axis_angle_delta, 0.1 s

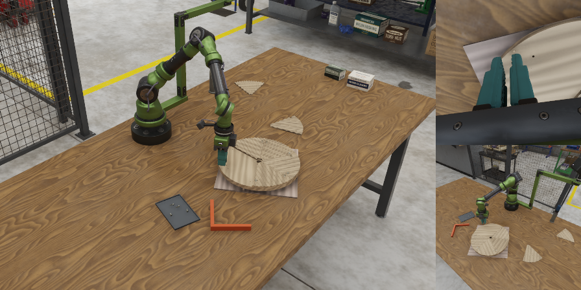R 412 -23 79, 0 -2 -100, -48 88 -1, 11. Camera 1272 -1065 1079, -53 63 -57, 76 65 2

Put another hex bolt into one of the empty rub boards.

position: 0.0 -1.6 -0.1; rotation: 0.01 -0.05 -1.00 9.5
